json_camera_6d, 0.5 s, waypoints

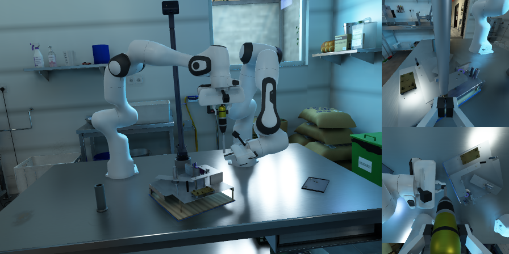R 139 -68 1243, 7 98 18, -99 9 -8, 34. L 165 139 1285, -96 28 5, -1 -20 98, 2. Camera 572, -6 -98 -20
{"right": {"position": [0.139, -0.068, 1.243], "rotation": [0.095, 0.174, -0.980, -0.993, 0.088, -0.081], "gripper": 0.034}, "left": {"position": [0.165, 0.139, 1.285], "rotation": [-0.288, -0.939, -0.190, -0.011, -0.196, 0.981], "gripper": 0.002}}

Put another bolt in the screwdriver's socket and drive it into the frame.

{"right": {"position": [0.139, -0.055, 1.246], "rotation": [0.093, 0.172, -0.981, -0.993, 0.089, -0.078], "gripper": 0.024}, "left": {"position": [0.163, 0.140, 1.285], "rotation": [-0.142, -0.971, -0.193, -0.013, -0.193, 0.981], "gripper": 0.004}}
